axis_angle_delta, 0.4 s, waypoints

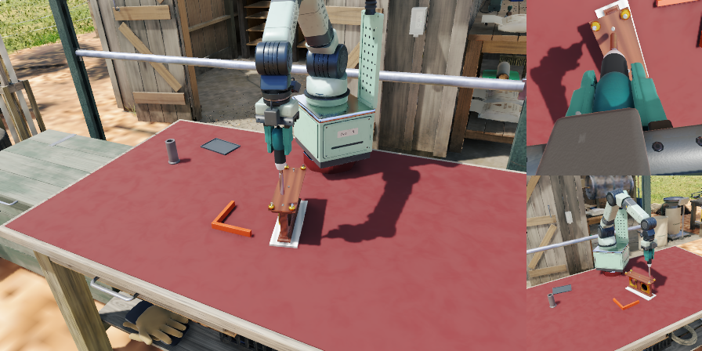R 321 387 302, 0 0 -100, 77 -63 -1, 34. Camera 602 1270 760, -22 -84 -50, -95 29 -7

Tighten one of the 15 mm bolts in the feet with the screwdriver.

position: -0.4 1.1 0.1; gripper: 2.4
